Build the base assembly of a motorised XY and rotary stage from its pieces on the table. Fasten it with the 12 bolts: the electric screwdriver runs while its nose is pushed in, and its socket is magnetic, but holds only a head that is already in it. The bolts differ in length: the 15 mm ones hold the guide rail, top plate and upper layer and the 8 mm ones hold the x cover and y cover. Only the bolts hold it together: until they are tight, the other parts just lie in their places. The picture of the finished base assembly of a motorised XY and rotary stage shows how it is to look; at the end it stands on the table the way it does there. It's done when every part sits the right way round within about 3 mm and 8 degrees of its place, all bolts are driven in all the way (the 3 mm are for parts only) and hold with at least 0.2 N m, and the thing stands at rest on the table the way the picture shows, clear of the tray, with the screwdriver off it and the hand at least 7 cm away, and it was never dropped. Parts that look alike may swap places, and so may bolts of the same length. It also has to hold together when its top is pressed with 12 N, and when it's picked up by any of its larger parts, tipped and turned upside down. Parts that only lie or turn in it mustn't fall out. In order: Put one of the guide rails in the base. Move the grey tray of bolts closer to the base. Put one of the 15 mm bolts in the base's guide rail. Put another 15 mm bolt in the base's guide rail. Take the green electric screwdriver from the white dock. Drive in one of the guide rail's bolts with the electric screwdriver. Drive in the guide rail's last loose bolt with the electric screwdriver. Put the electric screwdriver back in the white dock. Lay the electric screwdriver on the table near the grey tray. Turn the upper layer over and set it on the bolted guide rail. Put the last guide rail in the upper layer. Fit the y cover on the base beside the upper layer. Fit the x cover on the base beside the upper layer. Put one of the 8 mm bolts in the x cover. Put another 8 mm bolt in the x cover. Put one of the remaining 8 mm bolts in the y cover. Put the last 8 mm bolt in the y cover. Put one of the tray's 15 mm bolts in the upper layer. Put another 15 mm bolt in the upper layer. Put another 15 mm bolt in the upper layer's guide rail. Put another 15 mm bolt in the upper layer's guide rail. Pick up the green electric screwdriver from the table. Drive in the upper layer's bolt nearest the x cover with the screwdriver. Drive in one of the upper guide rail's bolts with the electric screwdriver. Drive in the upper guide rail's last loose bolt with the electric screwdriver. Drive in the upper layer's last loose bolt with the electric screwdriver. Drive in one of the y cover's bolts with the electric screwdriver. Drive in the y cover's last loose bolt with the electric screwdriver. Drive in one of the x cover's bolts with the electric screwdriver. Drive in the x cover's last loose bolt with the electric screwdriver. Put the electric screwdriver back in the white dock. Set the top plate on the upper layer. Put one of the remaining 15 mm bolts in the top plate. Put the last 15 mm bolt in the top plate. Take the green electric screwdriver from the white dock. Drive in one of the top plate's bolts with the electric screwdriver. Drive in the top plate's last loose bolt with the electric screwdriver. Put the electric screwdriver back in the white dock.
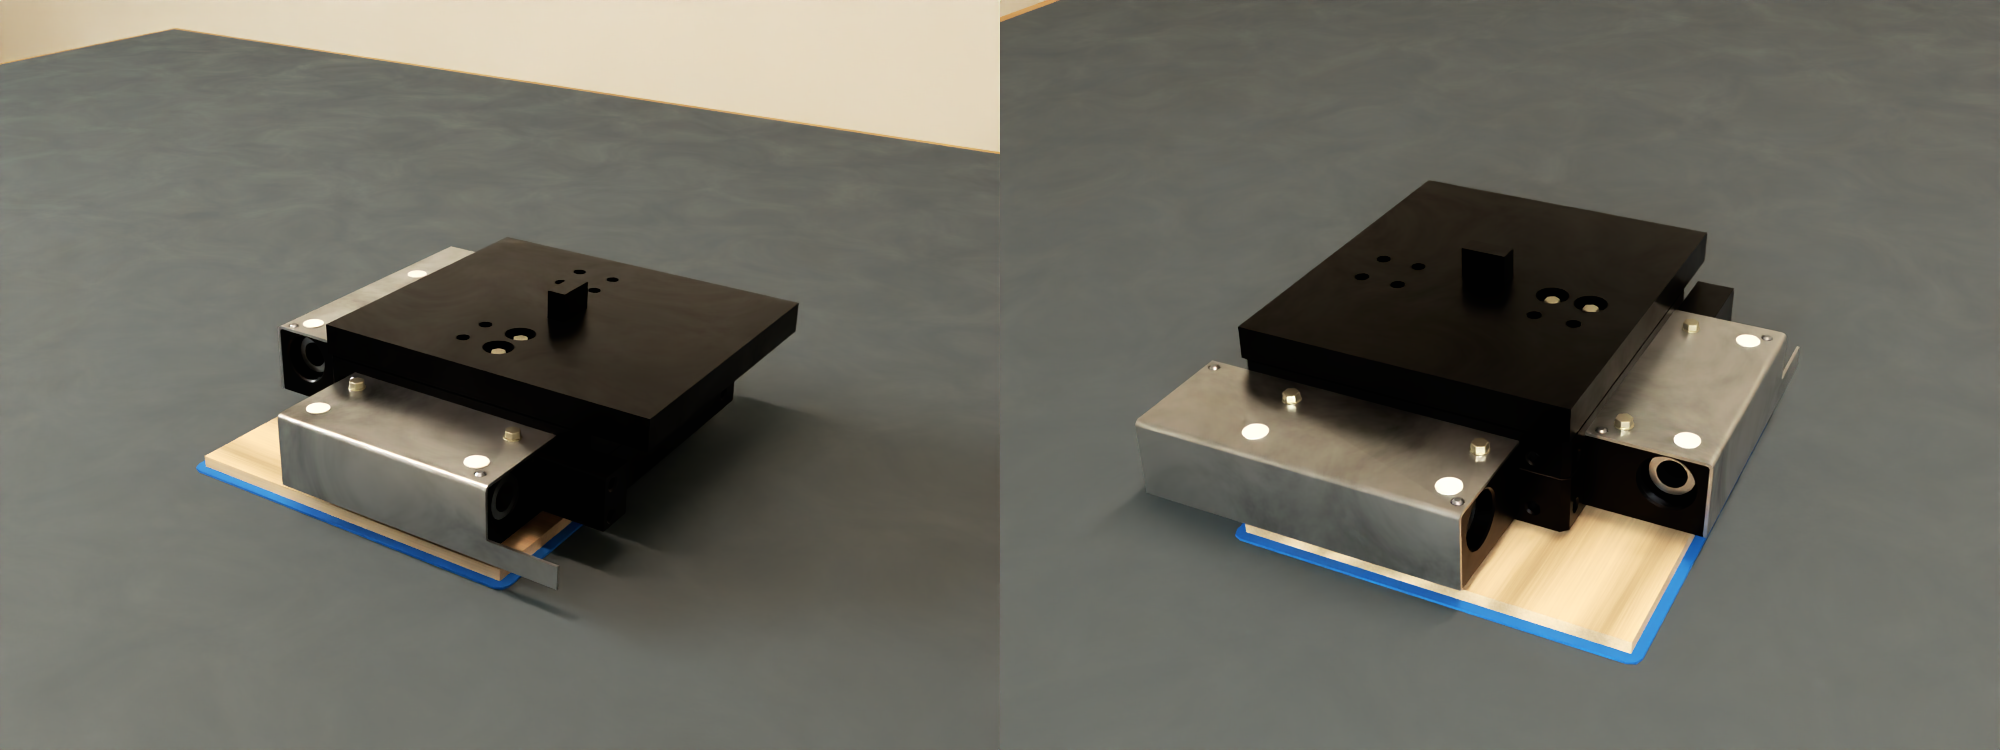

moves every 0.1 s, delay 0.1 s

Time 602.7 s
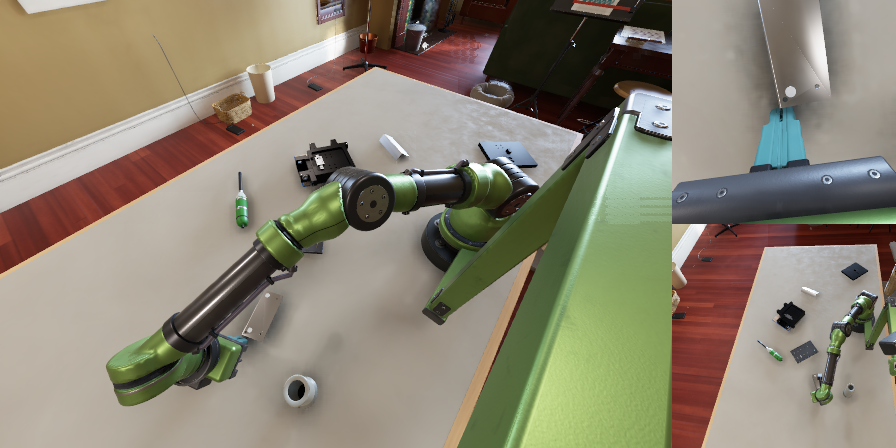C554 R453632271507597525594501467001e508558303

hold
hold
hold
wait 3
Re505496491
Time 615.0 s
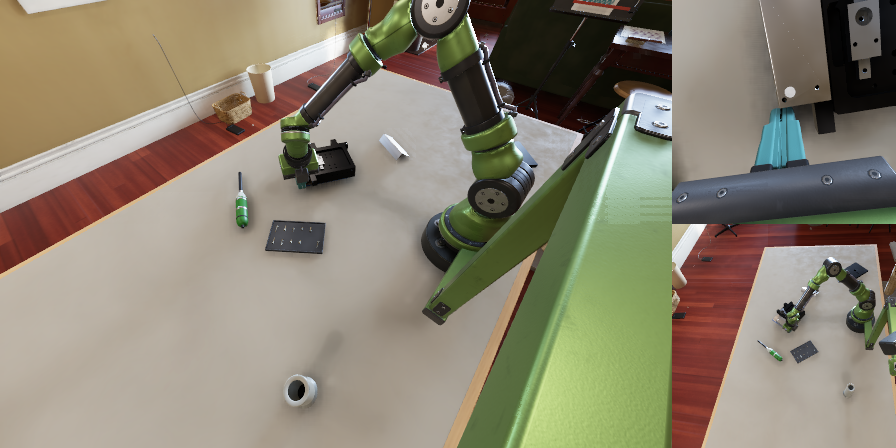C554 R475628380492596527596499528000e537522361

hold
hold
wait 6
R501501500
R501503500
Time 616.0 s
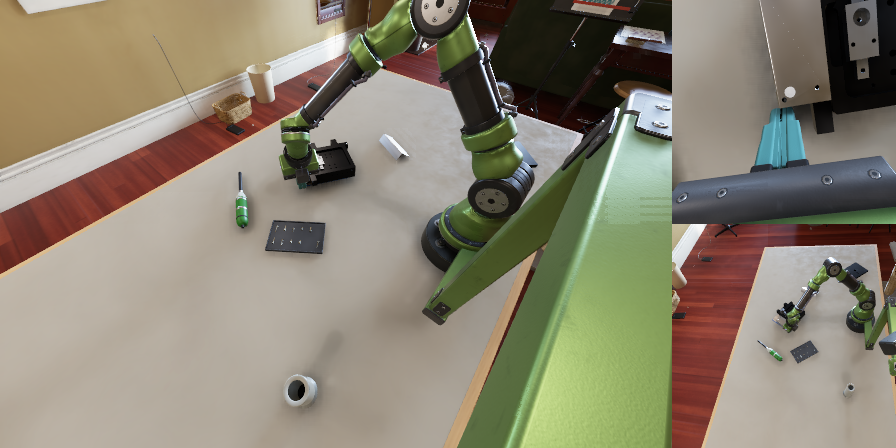C554 R475628380492596528596499528000e537522361

R500503500
R500502500
hold
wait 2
Re498500498
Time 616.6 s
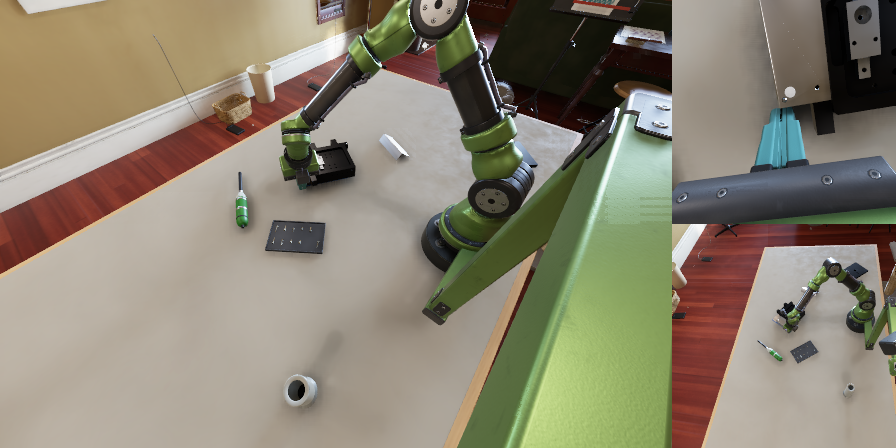C554 R475629380492596528596499528000e537522361

hold
hold
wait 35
R500502500499500500514
R500502500499500500509
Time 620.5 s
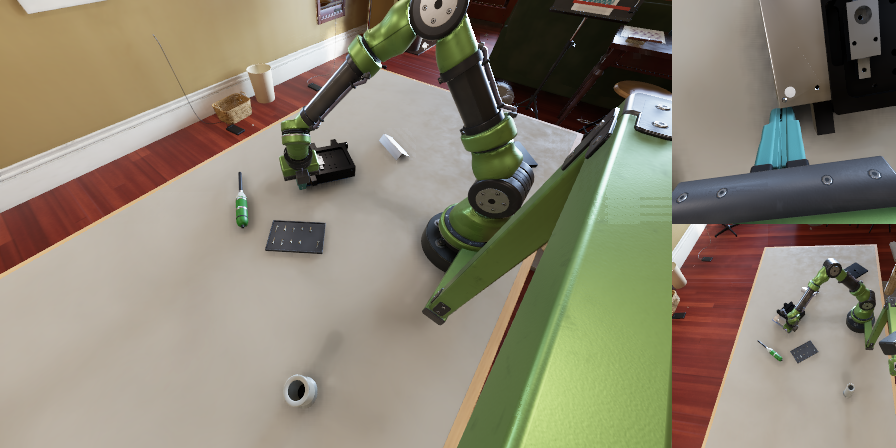C554 R475629380492596529596499528000e537522360

hold
hold
R500500500
hold
